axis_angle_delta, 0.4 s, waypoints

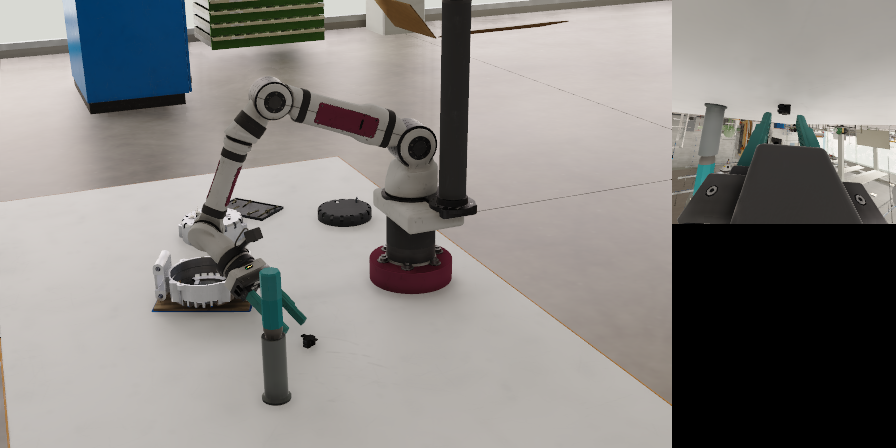R 312 159 794, -42 75 -51, -87 -49 0, 36. Camera 748 1583 1561, -32 -87 -36, -93 36 -2

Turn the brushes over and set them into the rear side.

position: 0.6 1.3 1.6; rotation: -0.63 -0.24 -0.74 24.4; gripper: 2.1
